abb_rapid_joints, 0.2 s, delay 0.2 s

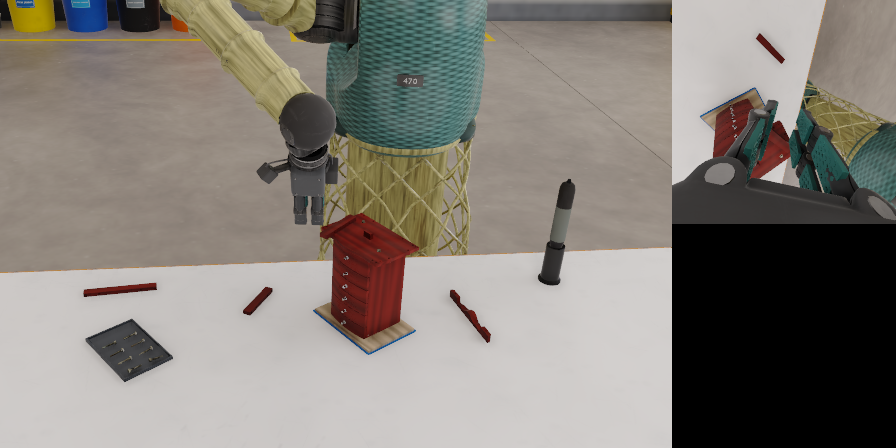R joints 120 34 47 98 -48 -83 132, 673 -188 245, -46 -2 -89, -89 -3 46, 28. Torso joints 667. Base. Camera 1823 -93 854, -87 -4 -49, -6 100 3
MoveAbsJ [119.6,34.3,46.9,98.5,-47.6,-83.2,131.6], vmax, fine, tool0;
g_MoveTo 27.6;
Set_torso [667.4];
Set_base [0.0,0.0,0.0];

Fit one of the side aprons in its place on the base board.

MoveAbsJ [120.8,34.1,48.2,102.2,-56.3,-80.2,122.5], vmax, fine, tool0;
Set_base [-0.1,0.0,0.0];
